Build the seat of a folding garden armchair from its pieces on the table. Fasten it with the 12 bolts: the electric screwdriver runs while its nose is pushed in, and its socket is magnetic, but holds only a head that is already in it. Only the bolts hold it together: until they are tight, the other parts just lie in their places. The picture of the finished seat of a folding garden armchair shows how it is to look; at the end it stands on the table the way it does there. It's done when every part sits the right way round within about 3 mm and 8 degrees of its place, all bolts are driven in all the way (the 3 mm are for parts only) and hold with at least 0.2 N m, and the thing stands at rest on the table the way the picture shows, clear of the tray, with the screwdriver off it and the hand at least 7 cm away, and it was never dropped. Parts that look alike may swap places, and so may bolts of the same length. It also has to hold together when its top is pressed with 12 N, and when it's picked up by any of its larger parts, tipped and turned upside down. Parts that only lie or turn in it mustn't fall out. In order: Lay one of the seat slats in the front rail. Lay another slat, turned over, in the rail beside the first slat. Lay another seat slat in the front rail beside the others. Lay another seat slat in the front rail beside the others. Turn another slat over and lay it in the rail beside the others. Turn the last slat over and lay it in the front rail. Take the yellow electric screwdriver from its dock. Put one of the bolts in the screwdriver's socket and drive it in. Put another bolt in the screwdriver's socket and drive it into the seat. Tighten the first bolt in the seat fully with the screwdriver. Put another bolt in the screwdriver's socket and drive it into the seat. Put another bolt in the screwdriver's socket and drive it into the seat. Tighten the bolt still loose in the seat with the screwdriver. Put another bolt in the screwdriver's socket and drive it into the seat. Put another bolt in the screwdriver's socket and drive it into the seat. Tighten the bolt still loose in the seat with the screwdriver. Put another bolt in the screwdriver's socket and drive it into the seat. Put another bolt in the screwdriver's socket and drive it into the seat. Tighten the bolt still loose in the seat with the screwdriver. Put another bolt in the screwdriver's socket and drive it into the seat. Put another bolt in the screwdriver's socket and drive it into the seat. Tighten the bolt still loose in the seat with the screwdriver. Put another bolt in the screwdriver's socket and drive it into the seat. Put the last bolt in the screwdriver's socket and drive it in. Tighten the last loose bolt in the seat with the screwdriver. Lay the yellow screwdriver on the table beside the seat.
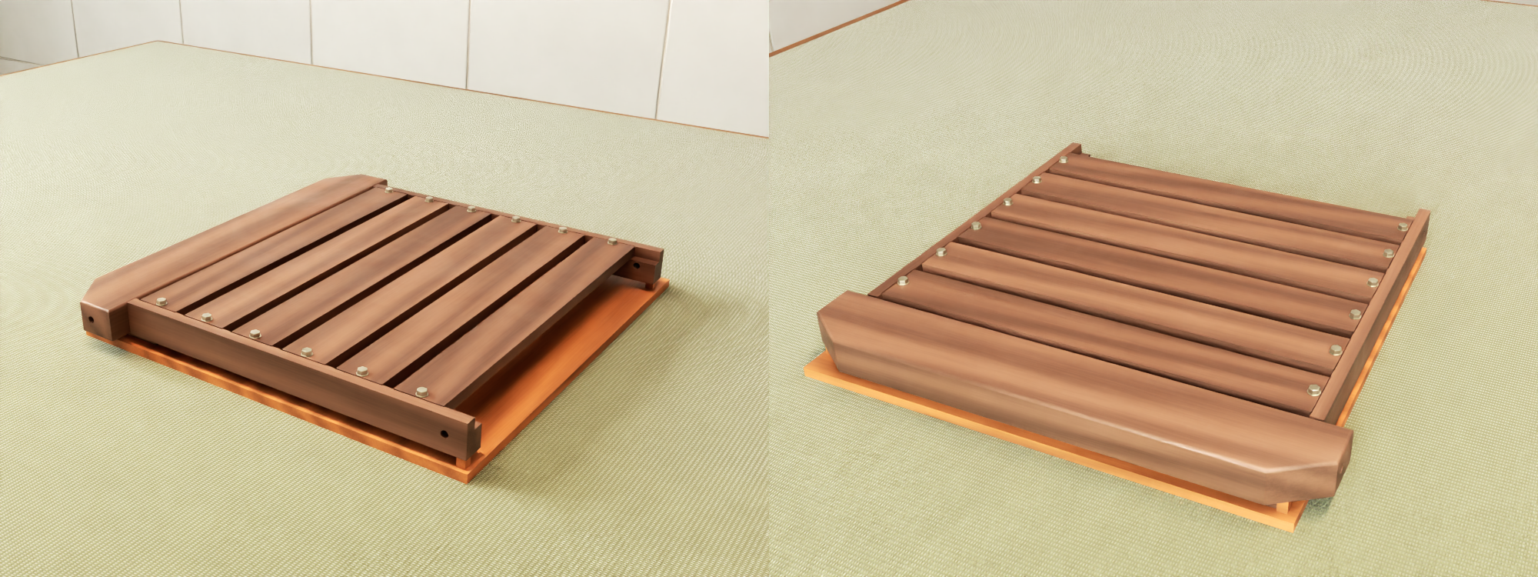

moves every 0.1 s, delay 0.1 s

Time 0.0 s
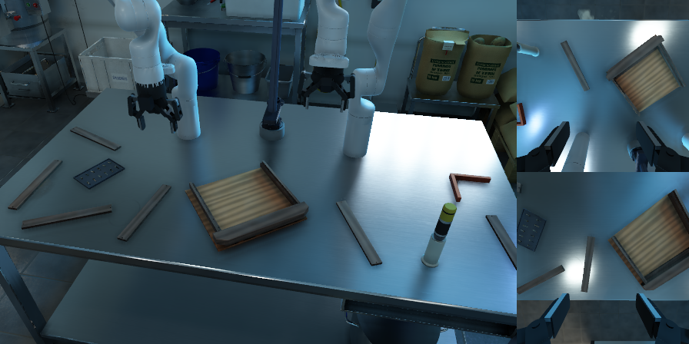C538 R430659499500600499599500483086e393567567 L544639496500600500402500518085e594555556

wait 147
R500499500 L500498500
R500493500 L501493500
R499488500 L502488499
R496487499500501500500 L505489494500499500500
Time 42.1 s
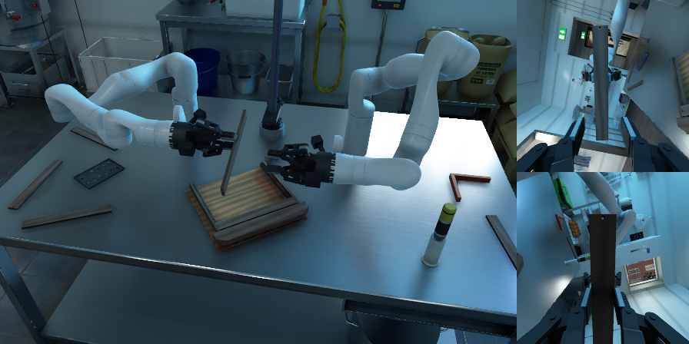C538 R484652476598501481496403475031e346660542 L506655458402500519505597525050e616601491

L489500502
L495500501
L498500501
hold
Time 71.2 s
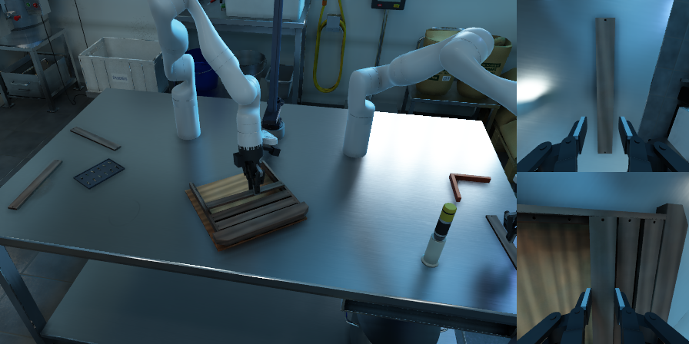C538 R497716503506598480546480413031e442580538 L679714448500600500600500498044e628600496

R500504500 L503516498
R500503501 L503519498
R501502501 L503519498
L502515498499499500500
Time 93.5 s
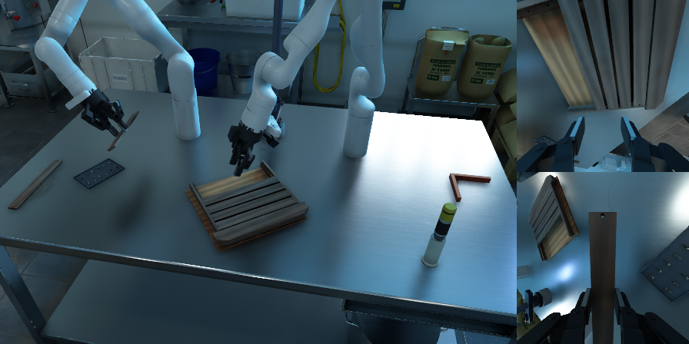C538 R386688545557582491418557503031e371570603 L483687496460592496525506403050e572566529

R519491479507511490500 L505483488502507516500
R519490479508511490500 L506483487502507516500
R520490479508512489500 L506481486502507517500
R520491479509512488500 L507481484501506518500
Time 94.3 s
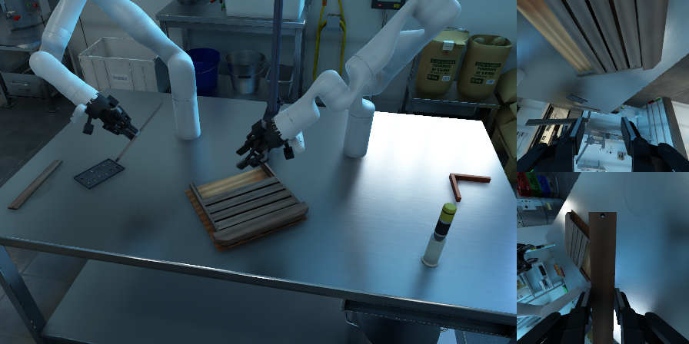C538 R402680527576564487447572545031e365576590 L489671485423563508501514401050e615584505

R521491476511510488500 L508481485500505519500
R521492476511509488500 L507479484499505519500
R521492476511509488500 L508478482499504519500
R521491476511508488500 L508478483499504519500
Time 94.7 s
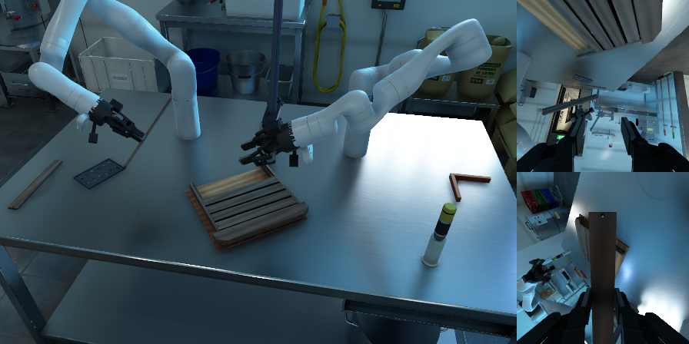C538 R412677517584553486467570563031e363580582 L492662479410541513491511401050e634605496

R522490476512508488500 L508478482499504519500
R522490475512508488500 L507478481499503519500
R522491474512507488500 L506477480499502519500
R523491474513506488500 L498480484499502517500
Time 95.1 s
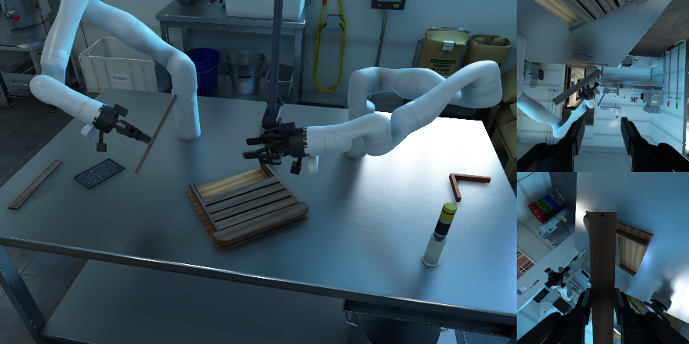C538 R421673506590540484486562577031e361585573 L495653472403517516484505401050e643628490

R525490475513506488500 L487485491499502514500
R524490475513506488500 L480491499499501509500
R524491475513505487500 L482496501500500504500
R524491474513505487500e497518478 L487498502
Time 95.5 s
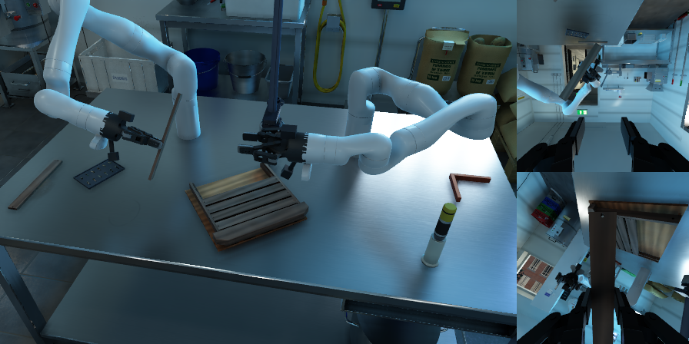C538 R431669496595528483502546589031e361591563 L490647468402501518482500402050e639641484

R525490473514504488500 L491499503
R529489473514503488500
R532489473514503488500
R534491475514503488500
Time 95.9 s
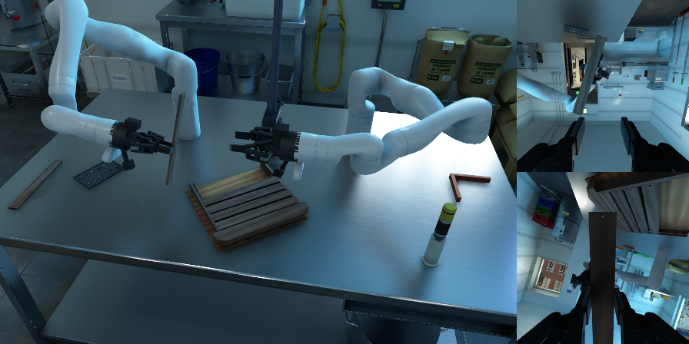C538 R443664484598514483513525596031e363597552 L487647469402500519481500402050e638641484

R535492476513502488500
R534493480511502489500 L500500500
R532495485509501492500
R526496490505501496500
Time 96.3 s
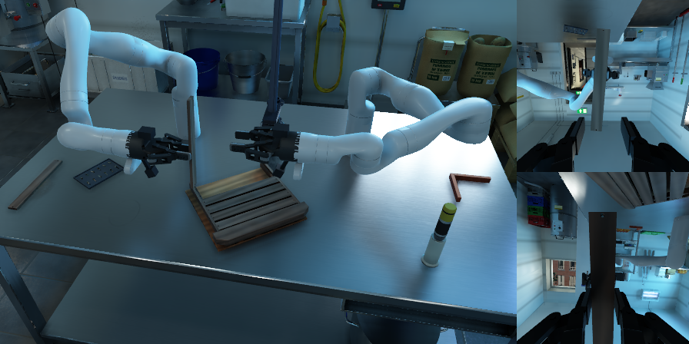C538 R457661475598501482518505598031e367603542 L487647469402500518482500402050e638641484

R521498494
R513499496
R509499498500500500500
R504500499
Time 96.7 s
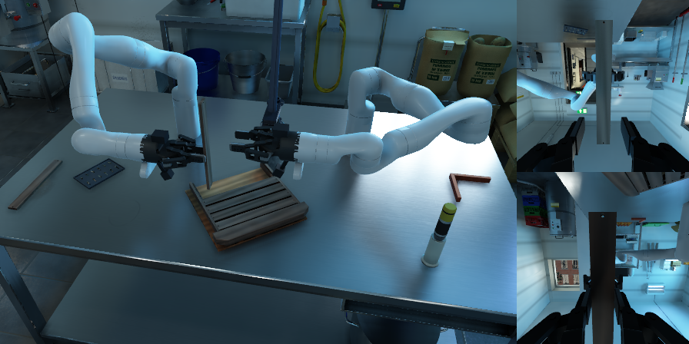C538 R466660472598500482518501598031e369604539 L487647469402500518482500402050e638641484

hold
hold
hold
hold
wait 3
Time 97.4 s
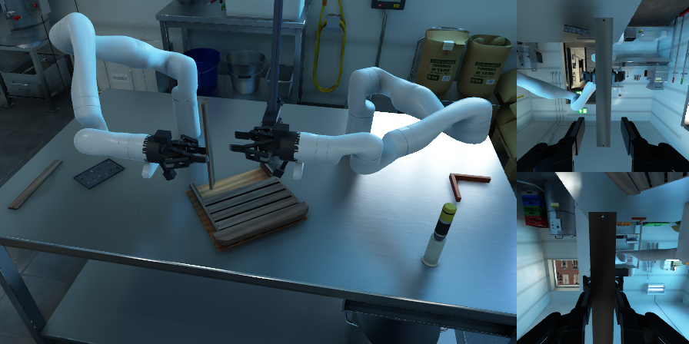C538 R466660472598500482518501598031e369604539 L487647469402500518482500402050e638641484

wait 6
L499500500
L496500501
L492500502500500500494
L487500503
L484500503
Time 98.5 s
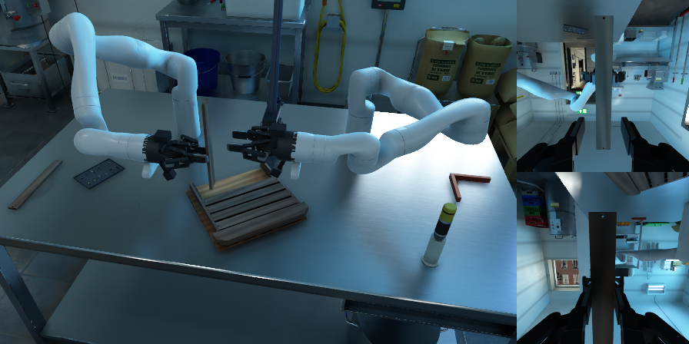C538 R466660472598500482518501598031e369604539 L484647470402500518482500402047e635641482

L480500503
L479500502
L480500503
L484500502
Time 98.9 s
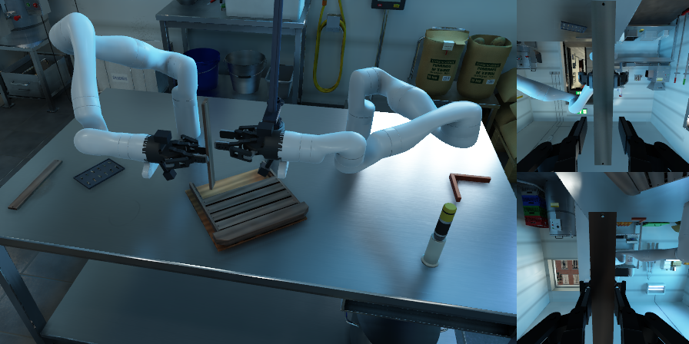C538 R466660472598500482518501598031e369604539 L475647471402500519481500402044e628642479

L488501502500499501500
L491501502
L494501501
hold
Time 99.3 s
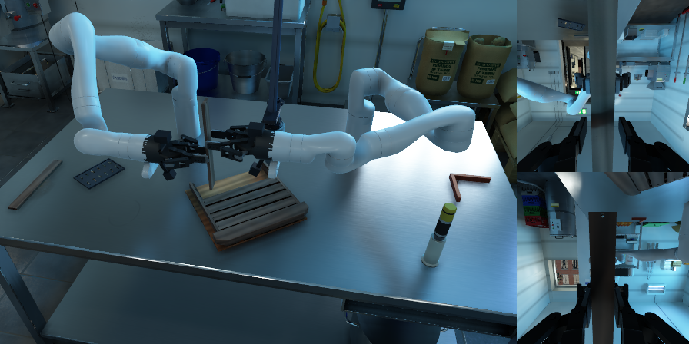C538 R466660472598500482518501598031e369604539 L471647471402499518482500402044e625644478

L499500500
L500500500500500500482
hold
hold
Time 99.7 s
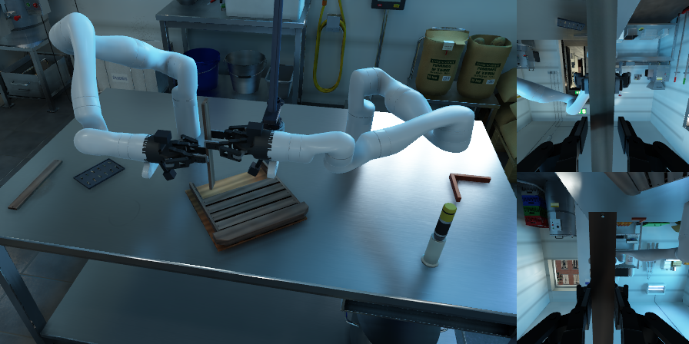C538 R466660472598500482518501598031e369604539 L471647472402500518482500402031e625644478

L500500499
hold
L500500499500500500494
L500500499500500500490
hold
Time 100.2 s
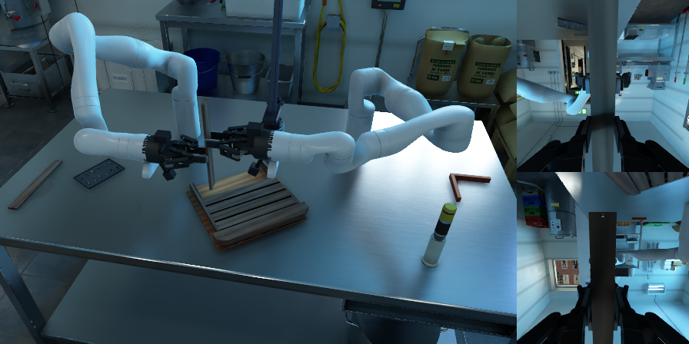C538 R466660472598499482518501598031e369604539 L471647472402500518482500402030e625643478

hold
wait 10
R500500501500500500518
hold
hold
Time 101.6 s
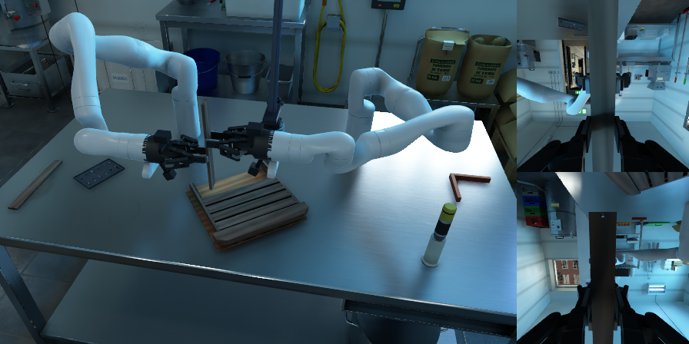C538 R466660473598499482518501598047e369604539 L471647471402500518482500402030e625643478

hold
R500500499
hold
R499500500
R497500500
